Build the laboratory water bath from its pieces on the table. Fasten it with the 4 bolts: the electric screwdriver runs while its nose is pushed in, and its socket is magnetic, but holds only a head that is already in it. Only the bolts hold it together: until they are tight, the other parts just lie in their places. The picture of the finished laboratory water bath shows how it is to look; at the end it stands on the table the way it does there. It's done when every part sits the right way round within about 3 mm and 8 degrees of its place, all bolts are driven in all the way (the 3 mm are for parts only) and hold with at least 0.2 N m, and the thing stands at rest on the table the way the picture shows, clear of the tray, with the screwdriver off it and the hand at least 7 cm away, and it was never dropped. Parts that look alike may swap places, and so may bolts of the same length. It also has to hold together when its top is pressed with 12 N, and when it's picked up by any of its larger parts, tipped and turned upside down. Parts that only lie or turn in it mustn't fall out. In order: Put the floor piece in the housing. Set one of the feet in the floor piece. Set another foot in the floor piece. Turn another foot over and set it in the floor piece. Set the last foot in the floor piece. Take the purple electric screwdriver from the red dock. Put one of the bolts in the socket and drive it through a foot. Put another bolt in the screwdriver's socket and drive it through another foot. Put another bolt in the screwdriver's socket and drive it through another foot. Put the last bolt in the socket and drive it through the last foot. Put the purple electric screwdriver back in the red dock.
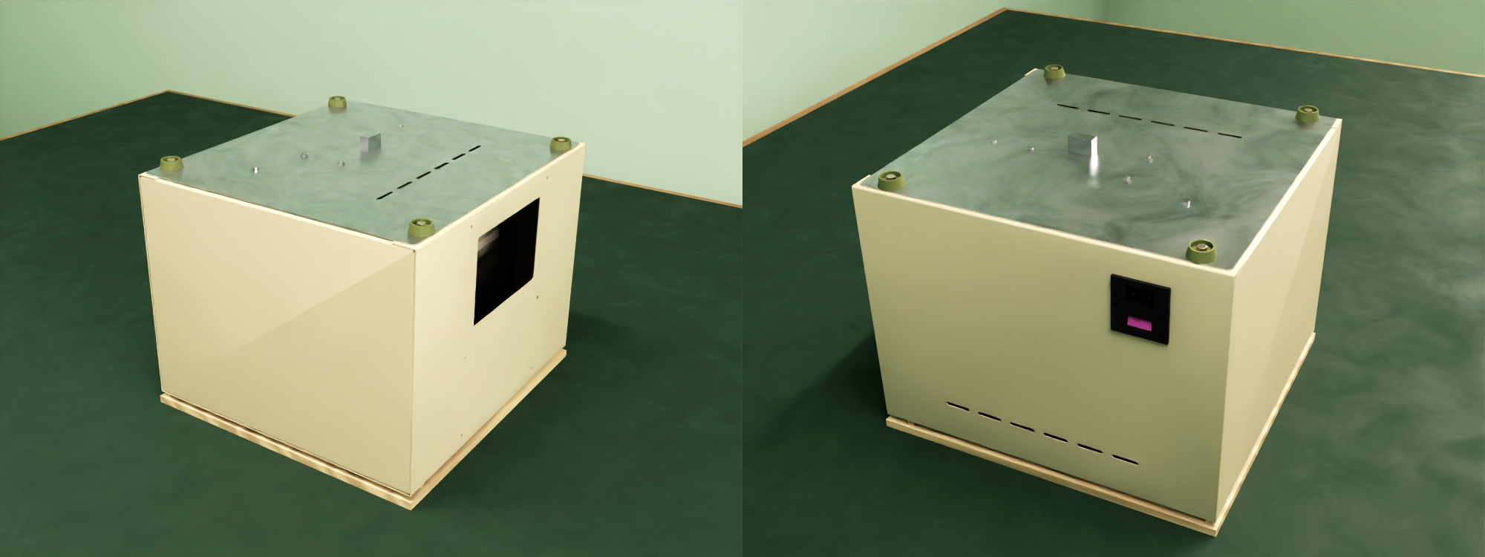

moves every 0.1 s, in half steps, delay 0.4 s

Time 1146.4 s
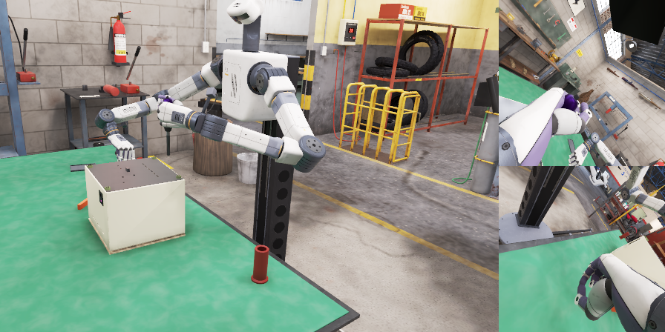C519 R375648658500599485593495463000t518539606i519552608m507543568r490541561l479540555e402588731 L433559570456491589588514545000t535436602i520462567m505463567r490467563l478469560e552593556

R509544496501466502500
R504540494501472502500
R500524496501484502500t499502499
R501510497
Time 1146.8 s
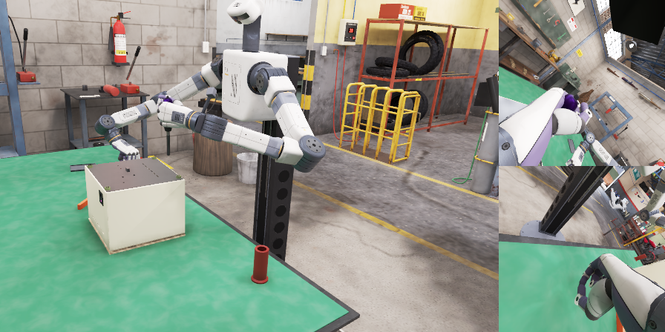C519 R380654656503599485599495490000t518539606i519552608m507543568r490541561l479540555e402590723 L433559570456491589588514545000t535436602i520462567m506463567r491467563l478469560e552593556

Ll501492488
R501500502500500500500
Li500494490
hold
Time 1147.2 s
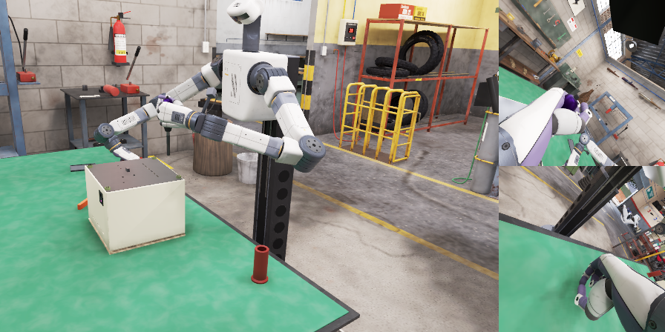C519 R380660655504599486600496503000t517539606i519552608m507543568r490541561l479540555e402590717 L433560570456491589588514545000t535436602i520462567m506463567r491467563l478469560e552593556

R500500500
R502506499
R506512500 Lm500490492
R506516500 Ll500492488
R504514498
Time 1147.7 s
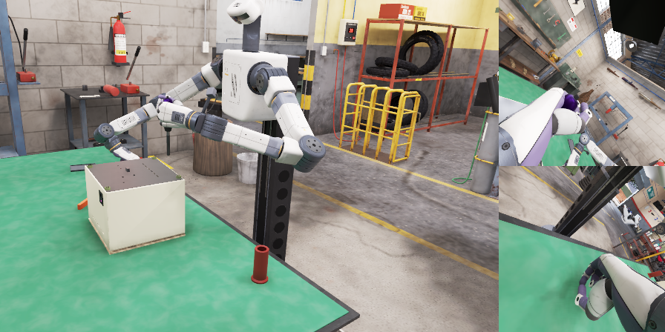C519 R380660656504599486600496504000t517539606i519552608m507543568r490541561l479540555e402590717 L433559570456491589588514545000t535436602i520462567m506463567r491467563l478469560e552593556

R501512497
R502510499 Li500494491
R500508500
R500506500 Lm499491492
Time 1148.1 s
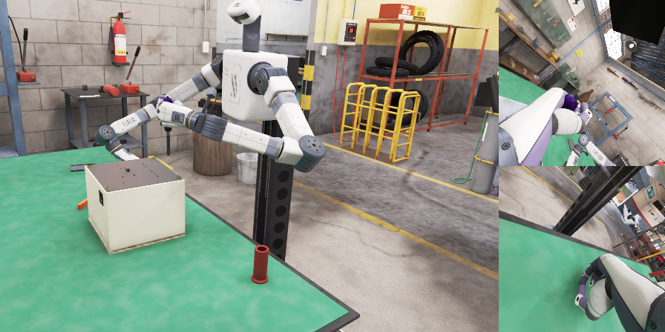C519 R381662655504599486600496503000t517539606i519552608m507543568r490541561l479540555e403591716 L433559570456491589588514545000t535436602i520462567m506463567r491467563l478469560e552593556

R500504500t501501499
hold
Li501494491
Ri500498500
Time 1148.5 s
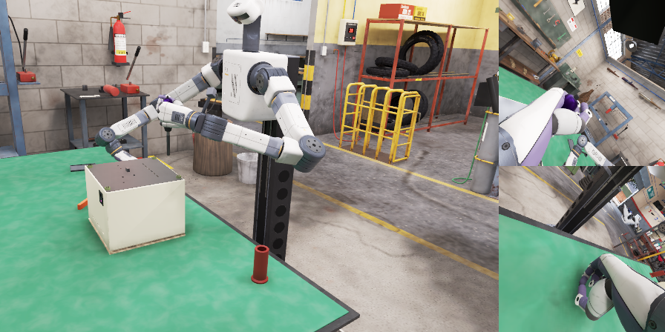C519 R381664655504599486600496504000t517539606i519552607m507543568r490541561l479540555e403592715 L433559570456491589588514545000t535436602i520462567m506463567r491467563l478469560e552593556

hold
Ri500499500
R498502501t500501500 Lr499490490
Rt500499500i500501500
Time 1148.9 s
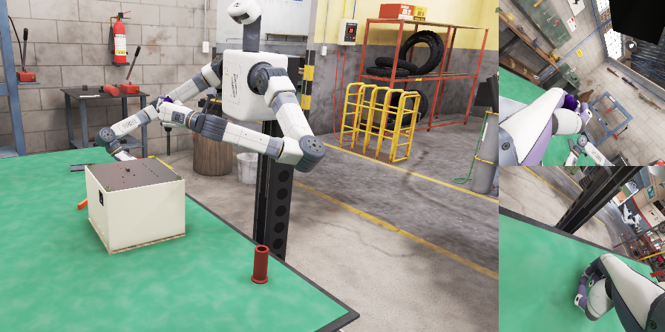C519 R381664655504599486600496504000t517538605i519551607m507543568r490541561l479540555e404592715 L433559570456491589588514545000t535436602i520462567m505463567r491467563l478469560e552593556

Rt500497500i500503500
Rt500495501i499505500
Rt500497500i499505500
Rt500499500 Lm500490492
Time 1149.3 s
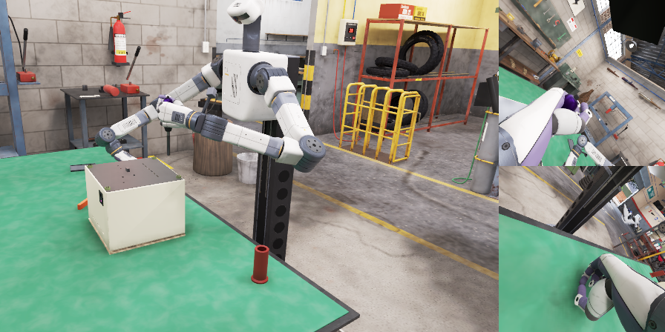C519 R381664655504599486600496504000t517538605i519552607m507543568r490541561l479540555e403592715 L433559570456491589588514545000t535436602i520462567m505463567r491467563l478469560e552593556

Ri499503501 Lr499489491
R500498500
R500492500e495492504
R501484502t500500501i500502501m500500506r500499505l500499504
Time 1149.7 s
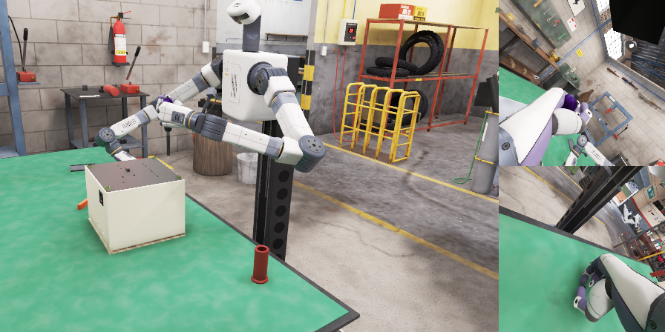C519 R381664655504599486600496504000t517535606i519556607m507543568r490541561l479540555e403592715 L433559570456491589588514545000t535436602i520462567m505463567r491467563l478469560e552593556

R501468502t500502500i500498499m500500504r500499504l500499503
R503456501m500500501r500500501l500500501
R502464499m500500497r500501498l500500498
R501484502t500500501i500501501m500500502r500500502l500500501
Rm500500502r500500502
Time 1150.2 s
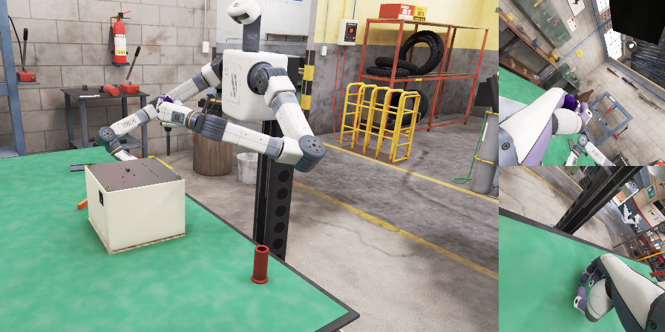C519 R381663655504599486600497504001t517535606i518558608m507543570r490541562l479540556e403591716 L433559570456491589588514545000t535436602i520462567m505463567r491467563l478469560e552593556

hold
Rm499500502r500500501l500500501
hold
Lm500491492
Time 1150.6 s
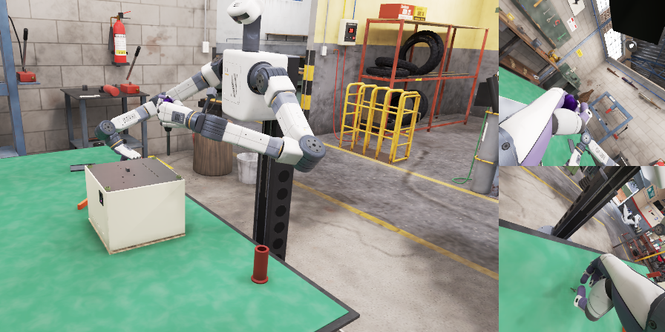C519 R381656655504599486600497504000t517536606i519556607m507543571r491541563l478539557e402589719 L433559570456491589588514545000t535436602i520462567m505463567r491467563l478469560e552593556

hold
hold
Li500493491
hold
hold
hold
hold
Li501493491
hold
hold
hold
Lr498489491
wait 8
Ll501491488
hold
hold
hold
hold
Lr499489491
hold
hold
hold
Ll500492489
hold
hold
hold
hold
hold
hold
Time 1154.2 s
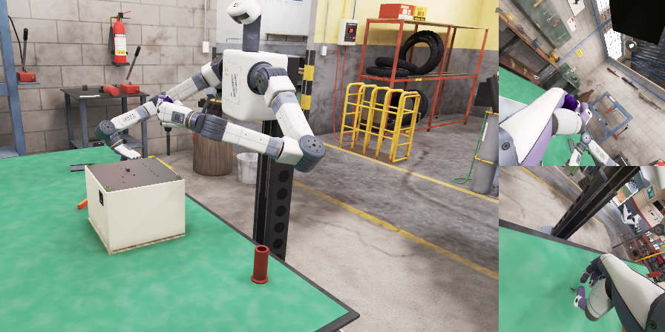C519 R381656655504599486600496504000t517536607i519558608m506543574r491540566l478539559e402589719 L433559570456491589588514545000t535436602i520462567m506463567r491467563l478469561e552593556

Ll500492488
hold
hold
Li501494491
hold
hold
hold
hold
hold
Lr499490490
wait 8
Li500494491
hold
Lm499491491
Lr499489491
hold
hold
hold
Lm500491492
hold
Lr498490491
hold
hold
hold
R500492500502508499500
R499480498502522499500
R499470498504534498500
R501466502504540498500
R501464502504540498500
R499464503504540498500
